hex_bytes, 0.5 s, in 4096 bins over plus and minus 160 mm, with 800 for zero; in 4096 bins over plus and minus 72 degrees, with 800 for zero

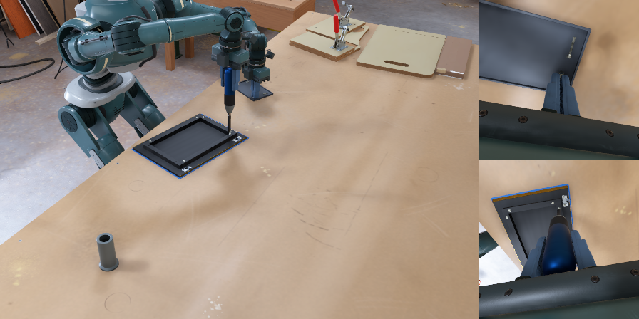R -16 781 1515, -1 100 -1, 78 0 -62, 35. L 78 976 1815, 1 100 0, 59 0 -80, 2. Base. Camera 991, 1 58 82, 100 -2 0

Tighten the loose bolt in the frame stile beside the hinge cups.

82480788C800800800FFE800800800800800800FFF800800800
